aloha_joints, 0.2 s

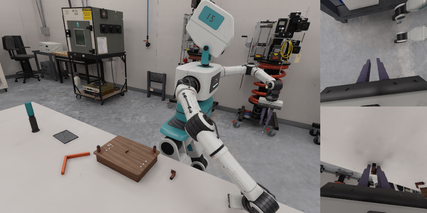R joints 78 58 -117 51 -38 85 43, 403 -411 17, -27 59 -76, -90 -43 -1, 24. L joints 99 44 -102 103 -85 82 -34, 460 199 148, 0 -1 -100, -100 3 0, 23. Torso joints 350. Base. Camera 376 -1044 687, -46 79 -40, 86 52 4
[1.720, 0.765, -1.788, 1.792, -1.492, 1.434, -0.586, 0.18, 1.365, 1.008, -2.042, 0.888, -0.671, 1.488, 0.743, 0.19, 0.350, 0.000, 0.000, 0.000]

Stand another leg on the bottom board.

[1.720, 0.764, -1.788, 1.791, -1.492, 1.434, -0.587, 0.18, 1.360, 1.006, -2.042, 0.887, -0.669, 1.485, 0.741, 0.00, 0.350, 0.000, 0.000, 0.000]
